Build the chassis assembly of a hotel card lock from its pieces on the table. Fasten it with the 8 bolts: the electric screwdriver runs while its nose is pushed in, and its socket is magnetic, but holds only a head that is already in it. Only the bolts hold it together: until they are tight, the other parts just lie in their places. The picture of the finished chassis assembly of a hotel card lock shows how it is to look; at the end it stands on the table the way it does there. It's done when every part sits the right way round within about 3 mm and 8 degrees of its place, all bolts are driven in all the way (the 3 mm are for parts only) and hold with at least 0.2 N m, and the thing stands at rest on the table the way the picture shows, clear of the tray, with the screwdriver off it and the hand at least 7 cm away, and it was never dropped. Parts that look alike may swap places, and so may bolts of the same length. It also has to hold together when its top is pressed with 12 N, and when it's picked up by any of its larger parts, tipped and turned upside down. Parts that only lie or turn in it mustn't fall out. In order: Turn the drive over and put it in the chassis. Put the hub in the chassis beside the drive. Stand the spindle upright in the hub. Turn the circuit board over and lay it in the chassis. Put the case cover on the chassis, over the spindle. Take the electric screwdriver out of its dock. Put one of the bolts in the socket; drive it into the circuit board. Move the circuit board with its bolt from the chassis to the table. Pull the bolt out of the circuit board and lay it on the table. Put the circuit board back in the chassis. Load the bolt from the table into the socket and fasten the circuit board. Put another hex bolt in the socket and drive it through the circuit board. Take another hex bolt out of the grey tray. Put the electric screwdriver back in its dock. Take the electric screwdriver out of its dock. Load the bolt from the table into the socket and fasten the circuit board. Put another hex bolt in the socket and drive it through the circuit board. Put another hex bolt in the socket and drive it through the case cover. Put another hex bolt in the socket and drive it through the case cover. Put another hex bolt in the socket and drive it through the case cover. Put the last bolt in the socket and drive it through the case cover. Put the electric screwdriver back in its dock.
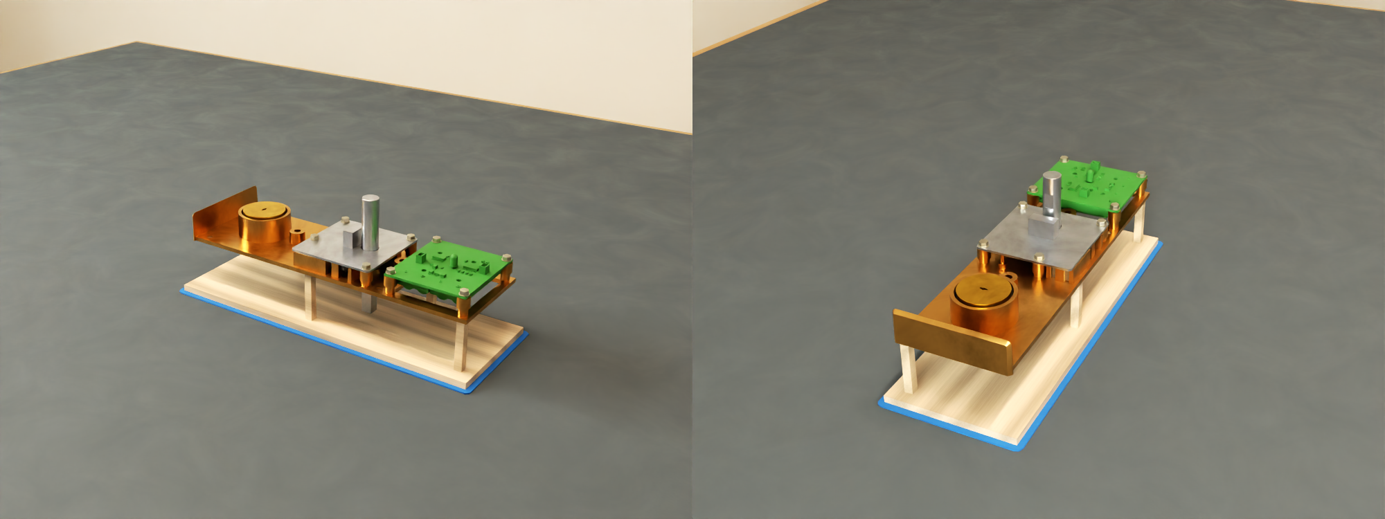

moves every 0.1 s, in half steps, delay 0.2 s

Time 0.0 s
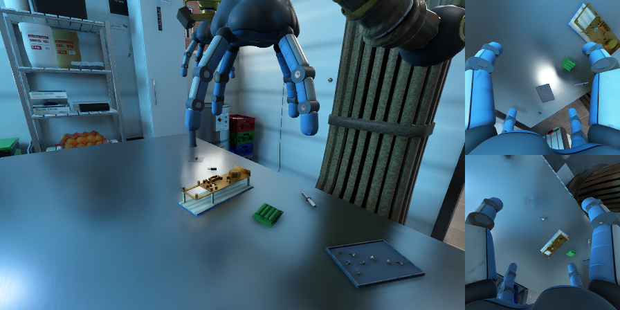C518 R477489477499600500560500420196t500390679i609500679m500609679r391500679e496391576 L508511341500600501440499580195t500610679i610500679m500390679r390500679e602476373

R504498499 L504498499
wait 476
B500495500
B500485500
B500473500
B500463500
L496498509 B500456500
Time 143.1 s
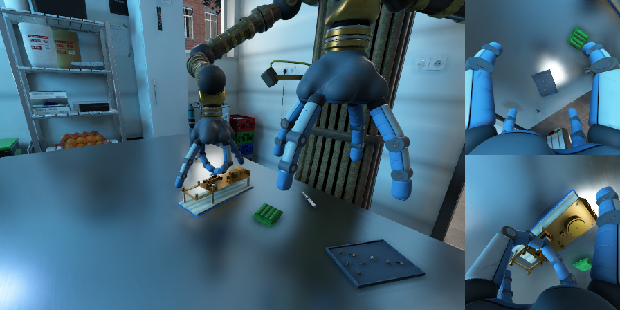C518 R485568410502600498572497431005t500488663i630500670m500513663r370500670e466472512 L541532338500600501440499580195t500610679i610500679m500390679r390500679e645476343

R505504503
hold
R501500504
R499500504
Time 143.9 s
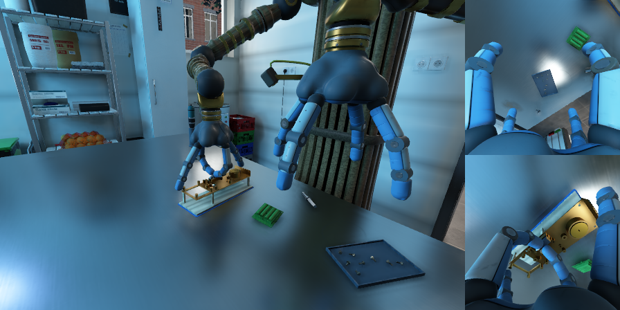C518 R485570410502600497572497431005t500488663i630500670m500513663r370500670e466473512 L541532338500600501440499580195t500610679i610500679m500390679r390500679e645476343

R502500500
R502500502
R503500504
hold
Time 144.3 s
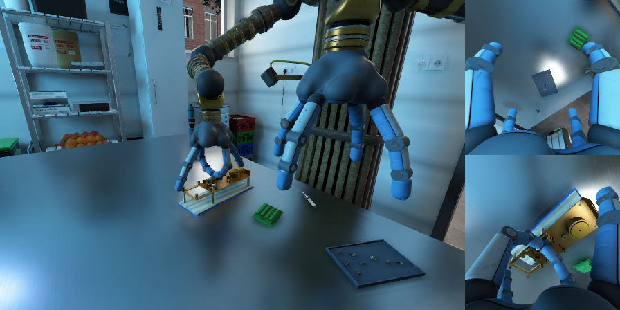C518 R485570410502600498572497431005t500488663i630500670m500513663r370500670e467473512 L541532338500600501440499580195t500610679i610500679m500390679r390500679e645476343

R501500504
hold
hold
R498498502
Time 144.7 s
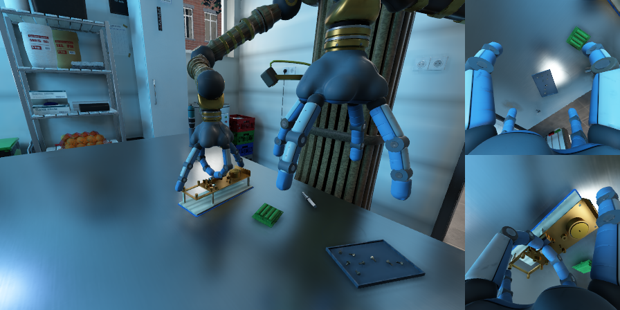C518 R485570410502600497572497431005t500488663i630500670m500513663r370500670e467473512 L541532338500600501440499580195t500610679i610500679m500390679r390500679e645476343

hold
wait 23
Rm499496498
hold
hold
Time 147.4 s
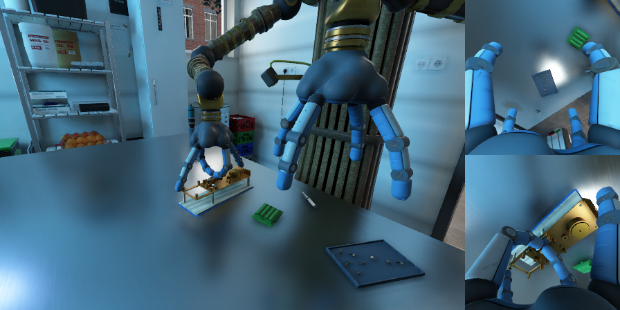C518 R485570410502600497572497431005t500488663i630500670m500513663r370500670e467473512 L541532338500600501440499580195t500610679i610500679m500390679r390500679e645476343

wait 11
Rm500496497
hold
hold
hold
hold
hold
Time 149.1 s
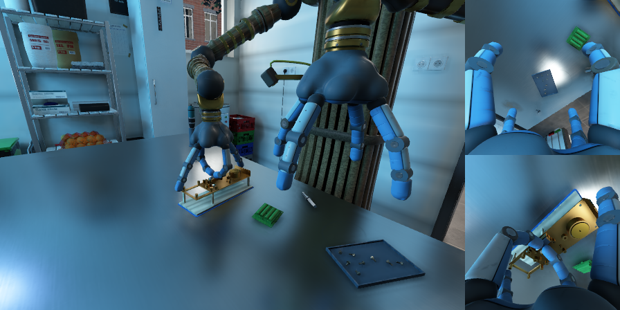C518 R485571410502600498572497431005t500488663i630500670m500513663r370500670e467473512 L541532338500600501440499580195t500610679i610500679m500390679r390500679e645476343

R500500502
hold
R500502502
Rm500497498
Rt500501499m500499499
Rt500499500m500501500
Rt500498500m500502500
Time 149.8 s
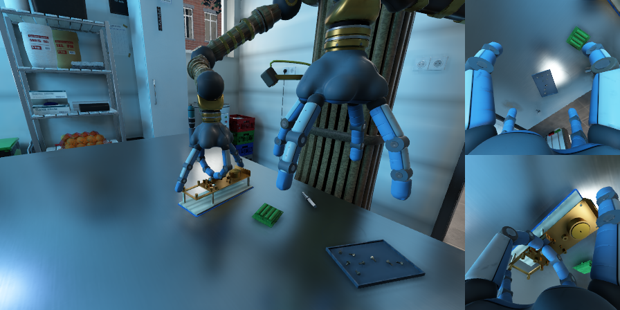C518 R485571410502600498572497431005t500488663i630500670m500513663r370500670e467473512 L541532338500600501440499580195t500610679i610500679m500390679r390500679e645476343

Rt500497500m500503500
Rt500495500i506500496m500505500r494500496
Ri511500492r489500492
Rt500497500i512500491r488500491
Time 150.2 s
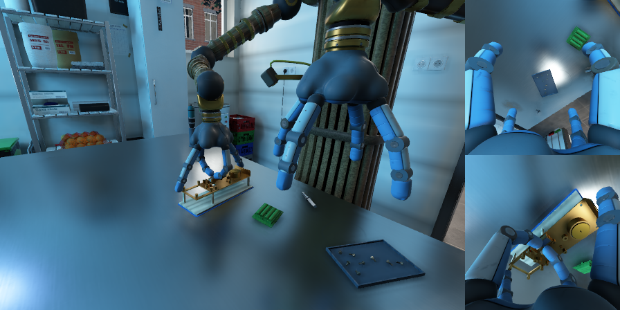C518 R485571410502600497572497431011t500485663i631500669m500515663r369500669e467473512 L541532338500600501440499580195t500610679i610500679m500390679r390500679e645476343

Ri509500493r491500493
Ri506500495r494500495
hold
Ri502500498r498500498
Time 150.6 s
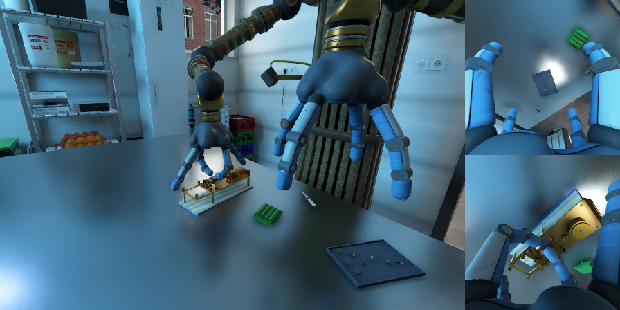C518 R485571410502600497572497431017t500482663i644500660m500518663r356500660e467473512 L541532338500600501440499580195t500610679i610500679m500390679r390500679e645476343

R501494504t500497500m500503499
R500490502t500493500m500507499
R500486502m500506500
R500478502
R500472502
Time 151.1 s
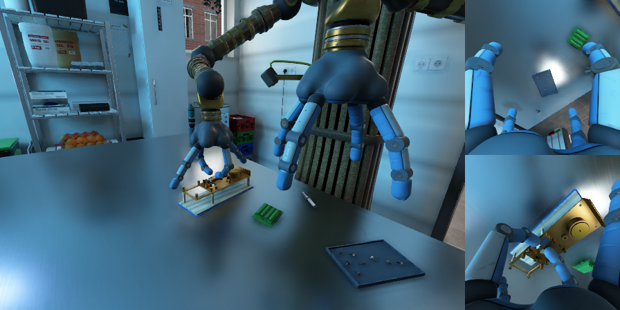C518 R485570410502600497572497431025t500477663i646500658m500522662r355500658e466473512 L541532338500600501440499580195t500610679i610500679m500390679r390500679e645476343

R502474502
R502482502
R500490502
hold
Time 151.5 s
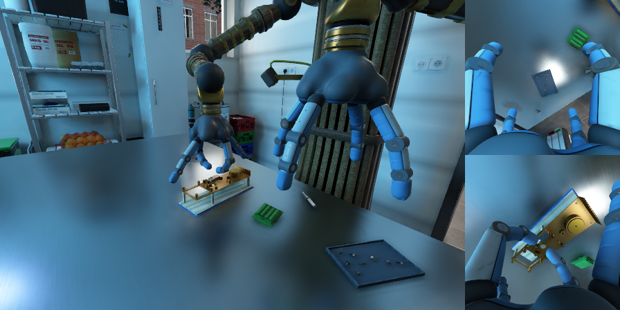C518 R485565410502600497572497431030t500475663i646500658m500524663r354500658e465471513 L541532338500600501440499580195t500610679i610500679m500390679r390500679e645476343

hold
hold
R501498504
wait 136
Li501500500r499500500
Li508500497r492500497
Li520500490r480500490
Li524500487r476500487
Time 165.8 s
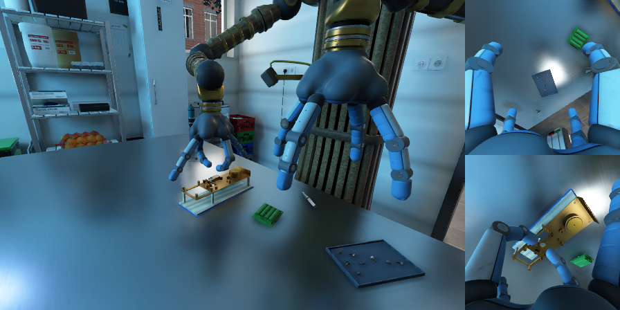C518 R485564410502600497572497431030t500475663i646500658m500524663r354500658e465471513 L541532338500600501440499580195t500610679i611500679m500390679r389500679e645476343

Li522500487r478500487
Li515500490r485500490
Li511500491r489500491
Li507500494r493500494
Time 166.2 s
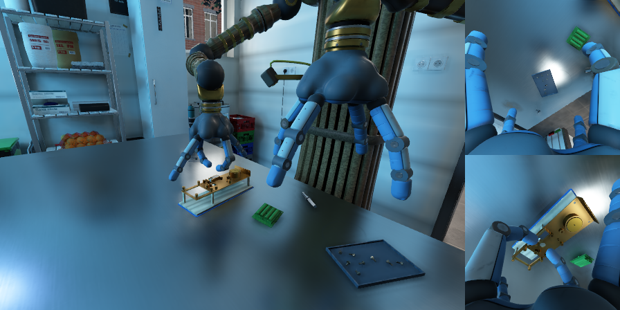C518 R485564410502600497572497431030t500475663i646500658m500524663r354500658e465471513 L541532338500600501440499580195t500610679i637500665m500390679r363500665e645476343

hold
hold
hold
hold
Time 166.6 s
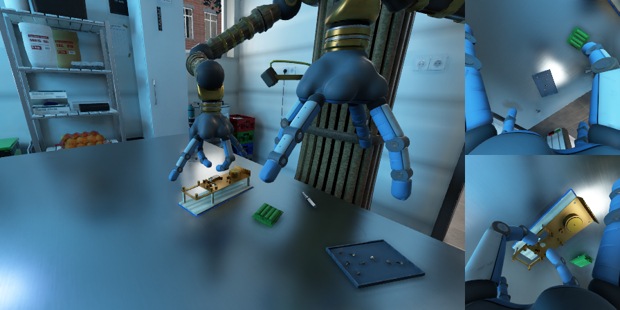C518 R485564410502600497572497431030t500475663i646500658m500524663r354500658e465471513 L541532338500600501440499580195t500610679i646500657m500390679r354500657e645476343

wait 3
R500494502 L505498503t500495500m500505500
R501486504 L514502499500502500500t500490500m500510500
R498474509500502500500e493484503 L528506497500504500500t500488500m500512500
R491462518500506500500 L545510491500506500500t500491500m500511500
R484456532500512500500 L560514486500510500500t500493500m500511500
R477456547502520500500 L577520485500512500500t500495500m500511500e566498514
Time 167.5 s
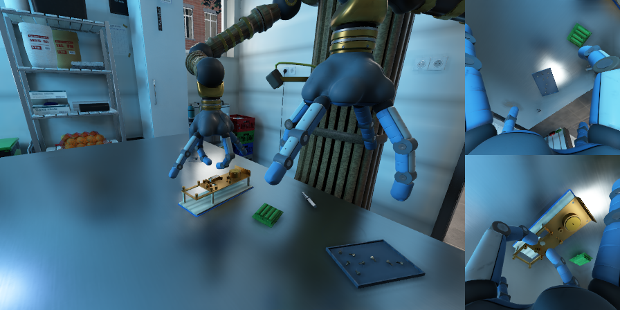C518 R485560411502600497572497430030t500475663i646500658m500524663r354500658e463468515 L546533337500600501442499581176t500598679i646500657m500402679r354500657e651476345

R469456561502526500500 L584522482500512500500t500495500m500511500
R463460572502528500500e487488570 L586524479500512500500t500494500m500511500
R460464577502530500500 L586522479500514498500t500492500m500511500
R460466579502530500500 L586522481500514498500t500492500m500511500
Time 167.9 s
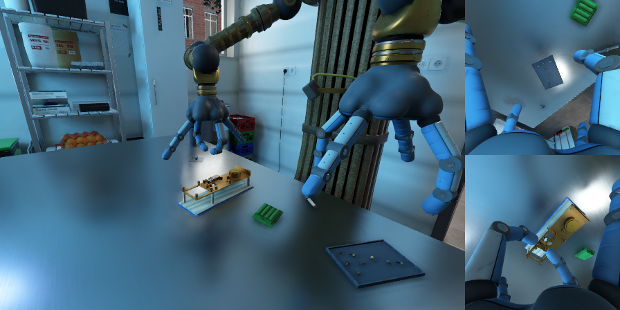C518 R479550422501600497559497419030t500475663i646500658m500524663r354500658e460466529 L562538333499600501450499586155t500590679i646500657m500415679r354500657e668476350

R462468579502530500500 L586524481500512498500t500492500m500512500e566482524
R462468579504532499500 L586524479502512500500t500492500m500512500
R460468577504532499500e503486569 L586522479502514500500t500492500m500512500
R460466577502530500500 L586522481500514500500t500492500m500505500
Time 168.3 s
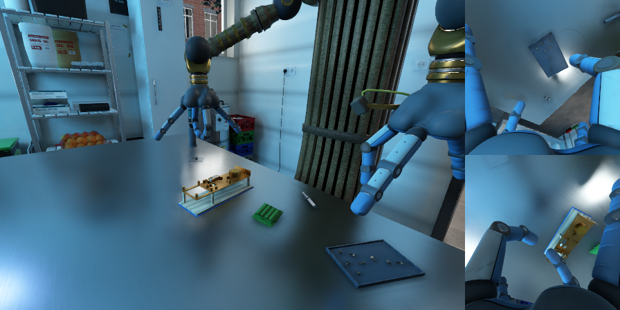C518 R470543439500600498539498408030t500475663i646500658m500524663r354500658e461465547 L581544328500600500459499591131t500580679i646500657m500429679r354500657e685472356

R460464577502530500500 L588522481500512498500t500492500m500505500
R460466579502532500500 L588522481500512498500t500489500e552478528
R460468579504530499500 L586524479500514500500t500489500m500503500e551462519
R462468577502530500500 L586524479500514500500t500494499i498500502m500511498r502500502e550426496
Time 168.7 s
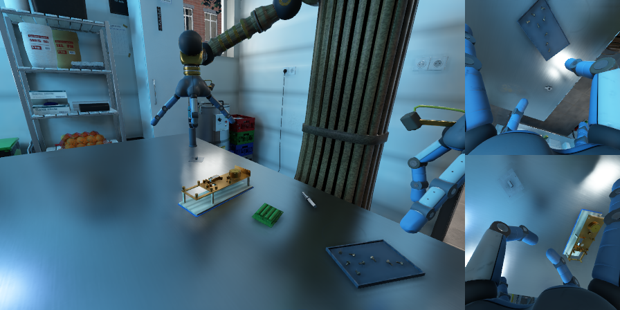C518 R462535456500600499516499401030t500475663i646500658m500524663r354500658e464462564 L600549323500600501469499595112t500570679i646500657m500438679r354500657e698468364

R463468572502530502500 L580522480500512500500t500486497i493500506m500524494r506500505e542402477
R466472566502526502500e513482548 L572518482500510500500t500498500i500500499m500499500r500500499e530402474
R472478554502520500500 L560512484500508500500i502500498r498500498e516420479
R481486538502514500500 L541506490500506500500e509446486
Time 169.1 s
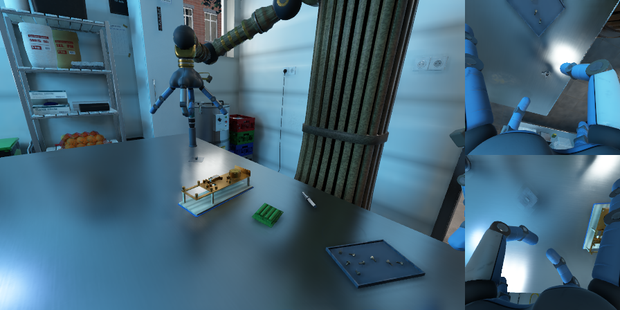C518 R453529472499600500492500400030t500475663i646500658m500524663r354500658e468459578 L618555318500600501479499598082t500555678i642500661m500454676r357500660e708450362

R488492523502508500500 L526504497m500494501e502472491
L512500500
R499498504500502500500
hold
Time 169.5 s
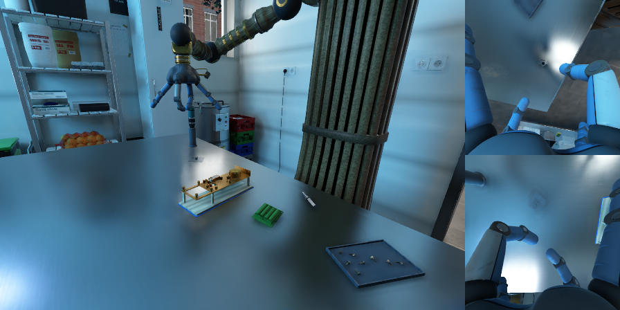C518 R449526479500600500483500401030t500475663i646500658m500524663r354500658e469458582 L626557316501600501483499598099t500559679i646500657m500441679r354500657e710442360

R500498502
hold
hold
hold
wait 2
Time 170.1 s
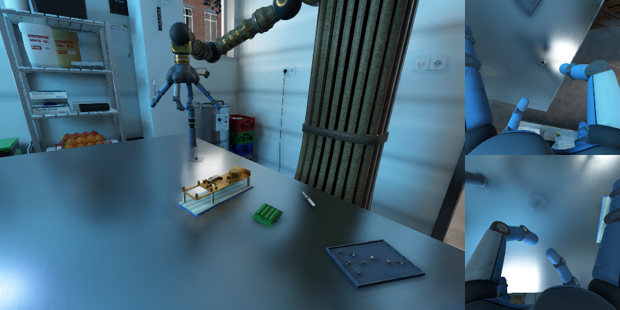C518 R449526479500600500483500402030t500475663i646500658m500524663r354500658e469458582 L626557316500600501482499598099t500559679i646500657m500440679r354500657e710442360

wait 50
L500498502500504500500t500495500m500505500
L498500502500508500500t500490500m500510500
L499504504500516500500t500488500m500512500
L497508505500528500500t500488495m500512496
L497510505500538500500t500488489m500512490
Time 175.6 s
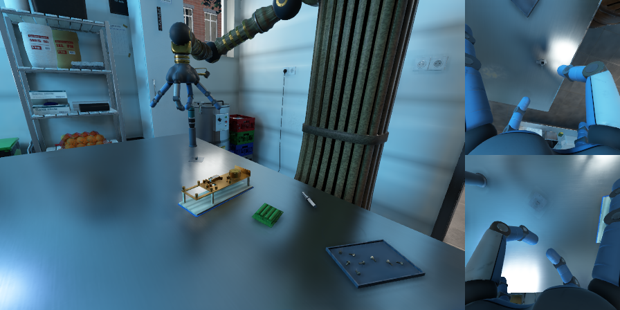C518 R449526479500600500483500402030t500475663i646500658m500524663r354500658e469458582 L626558316501600501489499599082t500550679i646500657m500449679r354500657e709441360

L495514507500546500500t500489487m500510489e486486480
L495516507500550500500t500489489m500511488
L495516507500552500500t500490494m500512493
L495516507500552500500m500511496
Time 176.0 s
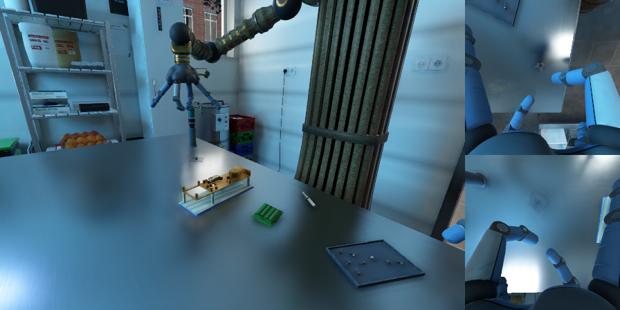C518 R449526479500600500483500402030t500475663i646500658m500524663r354500658e469458582 L625561317501600501523499597051t500535665i646500657m500464667r354500657e707439356

L495516505500552500500m500503499e482486479
L495516505500552500500t500498500m500503499
L493516505500552502500t500503503i499500501m500503498r501500501
L493516507500552502500t500501500i495500504m500512493r505500504
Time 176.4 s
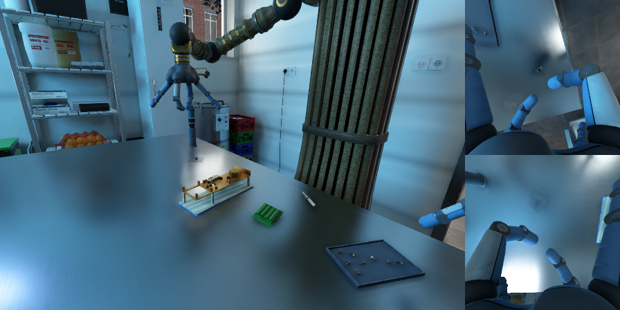C518 R449526479500600500483500402030t500475663i646500658m500524663r354500658e469458582 L623565318501600501560499580036t500528663i646500657m500472663r354500657e703436352

L495514505500552500500t500493494i493500506m500521486r507500506e477486478
L495514507500552500500t500496498i501500499m500498502r499500499
L493516505498552500500
L495518507498550500500t500502503
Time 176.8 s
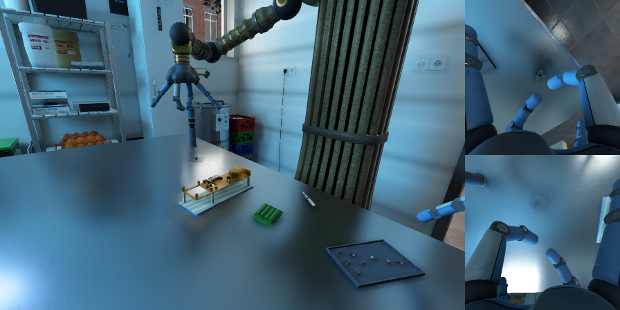C518 R449526479500600500483500402030t500475663i646500658m500524663r354500658e469458582 L622569320501600501587499549018t500524660i642500661m500487654r358500661e699434348

L495518507500546500500e473492479
L497518507500540500500
L497518505500530500500
L499518504500520500500
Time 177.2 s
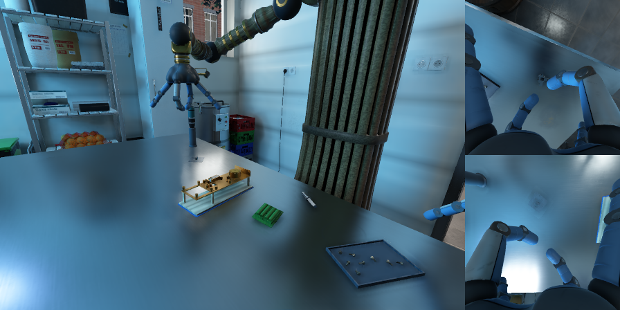C518 R449526479500600500483500402030t500475663i646500658m500524663r354500658e469458582 L621574321501600500599499515031t500526663i645500658m500475662r355500658e694433344

L498514502500510500500
L500508502500504500500
hold
hold
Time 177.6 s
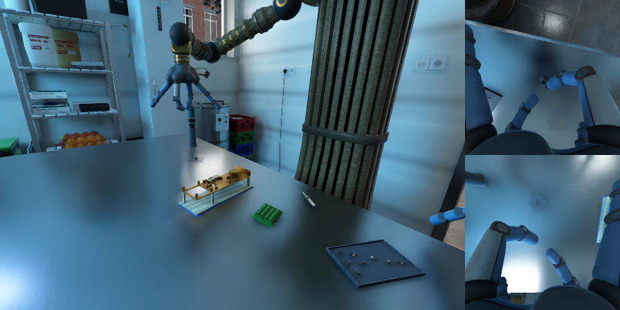C518 R449526479500600500483500402030t500475663i646500658m500524663r354500658e469458582 L620577321501600500600499505032t500526663i645500658m500475662r354500658e692434343

hold
hold
L500500502
hold
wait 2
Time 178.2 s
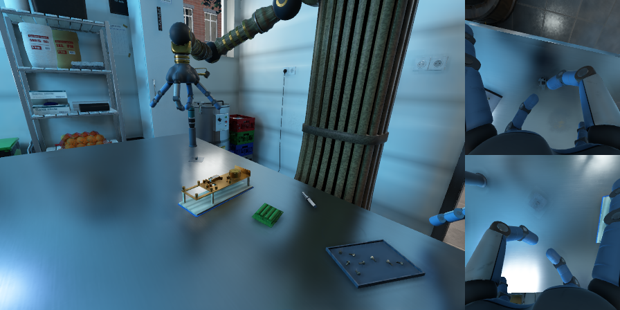C518 R449526479500600500483500402030t500475663i646500658m500524663r354500658e469458582 L620577321501600500600499505032t500526663i645500658m500475662r354500658e692434343

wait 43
L500502502
L500508502
L502514502
L502518502
L502516502
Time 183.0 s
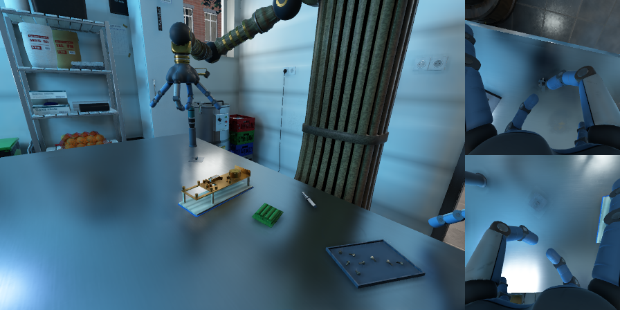C518 R449526479500600500483500402030t500475663i646500658m500524663r354500658e469458582 L621579321501600500600499505032t500526663i645500658m500475662r354500658e692436343

L500512502
L500508502
L500504502
hold
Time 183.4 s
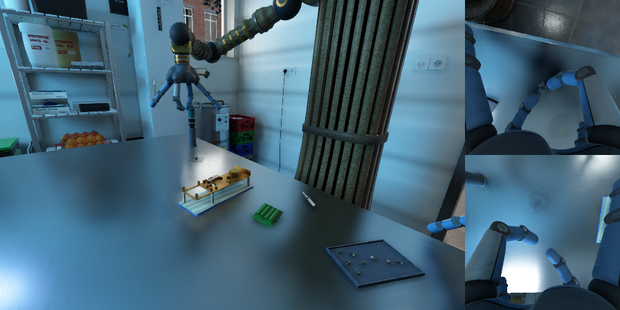C518 R449526479500600500483500402030t500475663i646500658m500524663r354500658e469458582 L621583321501600500600499505032t500526663i645500658m500475662r354500658e691439344

L500500502
hold
L500498502
hold
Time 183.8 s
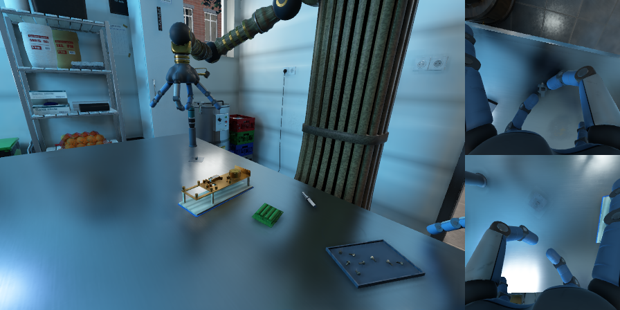C518 R449526479500600500483500402030t500475663i646500658m500524663r354500658e469458582 L621583321501600500600499505032t500526663i645500658m500475662r354500658e691439344

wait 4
Lt500496500m500503501
Lt500495500m500504501
Lt500495500m500505500
Lt500495500m500506500
Lt500495500m500506500
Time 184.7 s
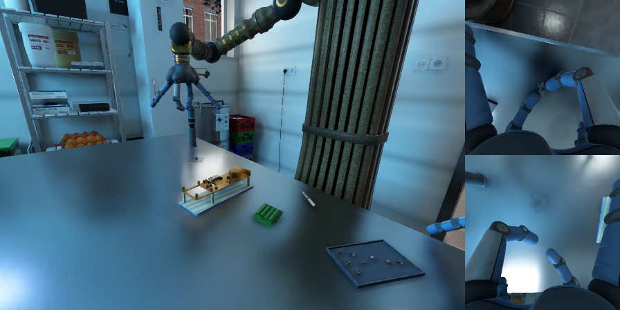C518 R449526479500600500483500402030t500475663i646500658m500524663r354500658e469458582 L621583321501600500600499505024t500521663i645500658m500478663r354500658e691439344

Lt500495500m500505500
Lt500495500m500506500
Lt500495500m500506500
Lt500498498i499500501m500504497r501500501
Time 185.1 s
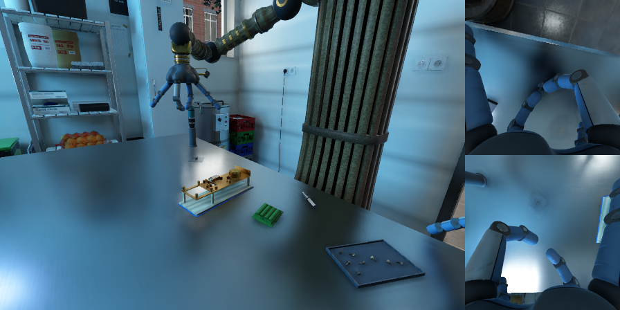C518 R449526479500600500483500402030t500475663i646500658m500524663r354500658e469458582 L621583321501600500600499505013t500516664i645500658m500483664r354500658e691439344

Lt500495495i494500505m500508493r506500505
Lt500493493i492500506m500511489r508500506
Li492500506m500511491r508500506
Lt500493494i492500506r508500506
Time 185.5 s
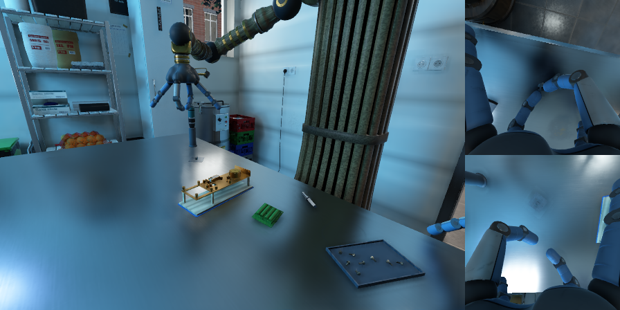C518 R449526479500600500483500402030t500475663i646500658m500524663r354500658e469458582 L621583321501600500600499505013t500516664i641500662m500484664r359500662e691439344

Li492500505r508500505
Li492500505r508500505
Li492500505r508500505
Li492500505r508500504
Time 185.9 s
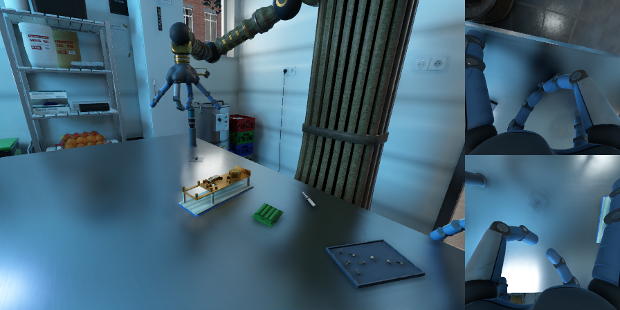C518 R449526479500600500483500402030t500475663i646500658m500524663r354500658e469458582 L621583321501600500600499505013t500516664i631500668m500484664r369500668e691439344

Li492500504r507500504
Li492500504r507500504
Li493500504r505500503
Lr506500503
Li494500503r506500503
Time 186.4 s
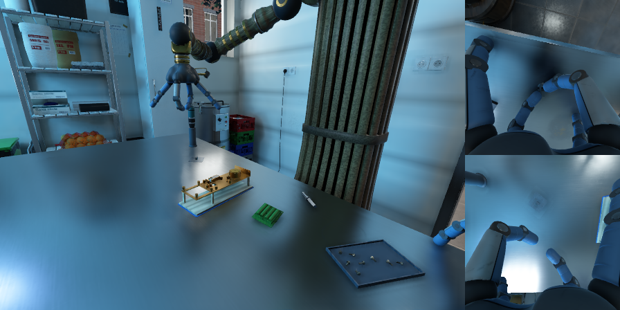C518 R449526479500600500483500402030t500475663i646500658m500524663r354500658e469458582 L621583321501600500600499505013t500516664i622500674m500484664r377500673e691439344

Li493500504
Lr506500503
hold
Li494500503
Li495500502
L500498502
L500494502i494500503
L502486502r505500503
L500476502r504500502
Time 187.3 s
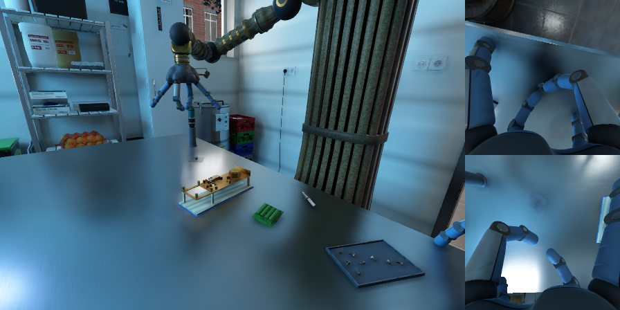C518 R449526479500600500483500402030t500475663i646500658m500524663r354500658e469458582 L621582321501600500600499505013t500516664i620500675m500484664r380500674e691438344

L495462505
L486452511m500511493e498466492
L475444517
L460440524
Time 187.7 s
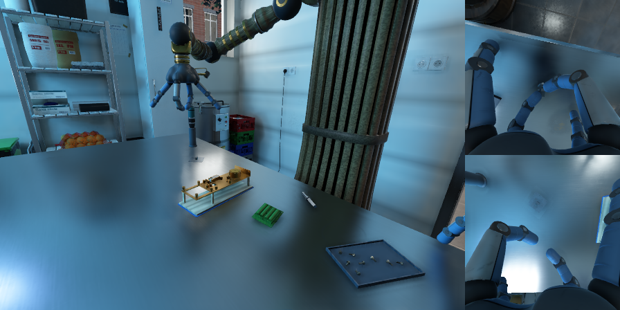C518 R449526479500600501483500402030t500475663i646500658m500524663r354500658e469458582 L620576322501600500600499506013t500516664i616500677m500484664r384500677e692433343

L447440533502500502500m500511492
L440442538
L437444541e469480477
L433450544502500502500
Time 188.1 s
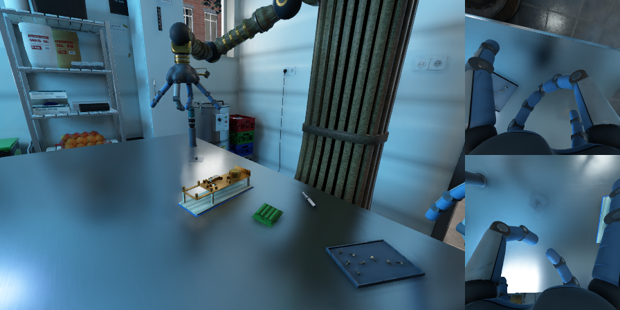C518 R449526479500600501483500402030t500475663i646500658m500524663r354500658e469458582 L610564327500600500600500506013t500516663i616500677m500483664r384500677e690427341

L429462544
L427472545502502502500
L424484549e437516471
L418490551502500502500
